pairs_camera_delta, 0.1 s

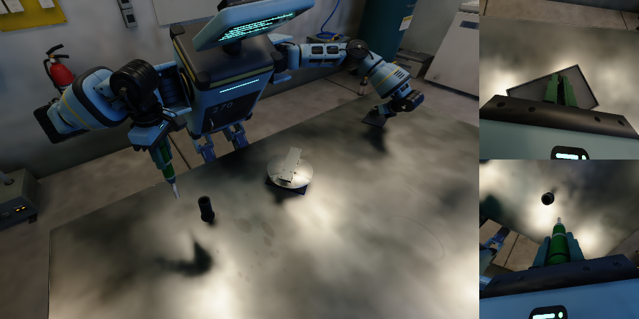R -194 1 594, 5 74 68, -21 67 -71, 29. L 680 -238 1170, -18 3 98, 96 -23 18, 8. Base. Camera 674, -5 -73 -68

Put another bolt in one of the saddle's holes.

R: position x=+0 y=-1 z=-1 grip=-29 | L: position x=-1 y=-6 z=-6 rotation rx=-0.1 ry=+0.0 rz=+0.0 grip=-8 | base forward=+0 left=+0 turn_left=+0.0
